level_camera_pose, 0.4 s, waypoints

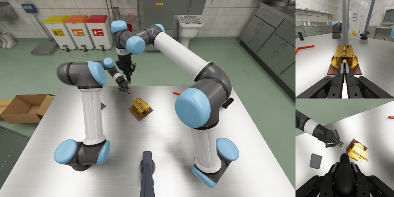R -136 518 603, 1 100 0, 95 -1 -30, 35. L -158 746 632, 63 21 -75, -77 0 -64, 3. Camera 856, 0 80 60, 100 0 0
R466629401501600500595499470035 L460686408563521425423500436003

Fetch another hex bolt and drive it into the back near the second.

R466629401501600500595499470025 L462687406563521425424500435000
